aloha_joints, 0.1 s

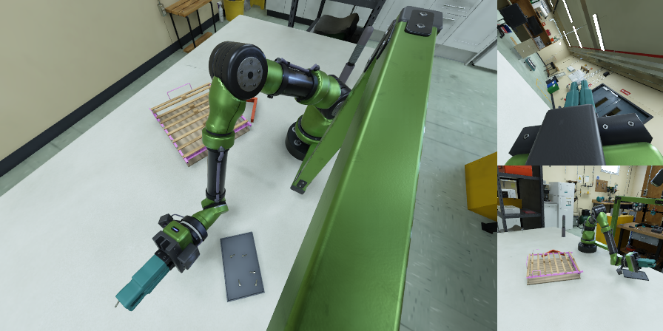R joints -53 56 21 103 6 -102 -53, 153 593 182, 6 93 36, 20 -37 91, 6. Camera 12 444 528, 23 -41 -88, -87 -49 0
[-0.933, 0.984, 0.361, 1.798, 0.107, -1.773, -0.919, 0.07]

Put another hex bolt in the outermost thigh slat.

[-0.936, 0.959, 0.260, 1.766, -0.073, -1.760, -1.008, 0.00]
